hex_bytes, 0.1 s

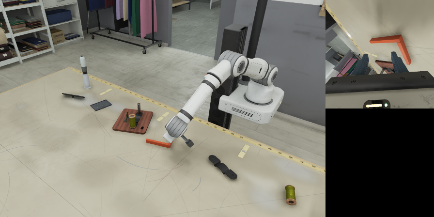R 54 748 910, -2 71 70, -64 53 -56, 54. Base. Camera 844, 0 55 83, 100 0 0

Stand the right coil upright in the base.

80080080080080080082F948803806
